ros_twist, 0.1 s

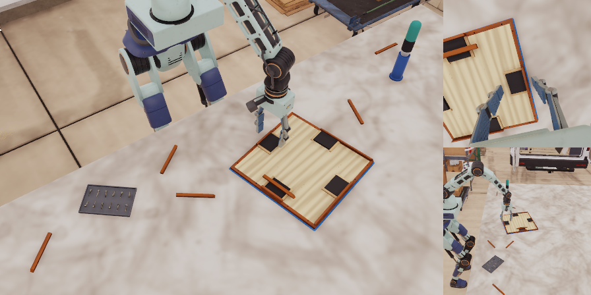R 538 42 53, 0 0 -100, -97 -24 0, 75. Base. Camera 1210 -573 1099, -53 34 -78, 55 83 -1

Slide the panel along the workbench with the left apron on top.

twist: {linear: {x: -0.001, y: 0.000, z: -0.025}, angular: {x: 0.00, y: 0.00, z: 0.00}}
gripper: {position: 0.065}
cmd_vel: {linear: {x: 0.000, y: 0.000}, angular: {z: 0.00}}
